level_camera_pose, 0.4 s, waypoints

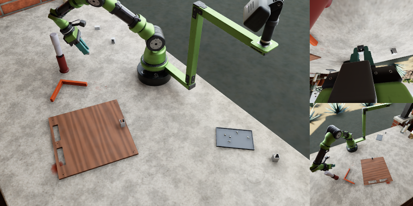R -353 897 1185, 46 89 -1, -10 7 99, 18. Camera 970, 0 74 68, 100 0 0
R412724546546589499490507599018

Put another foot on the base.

R416712527508599493487508599000
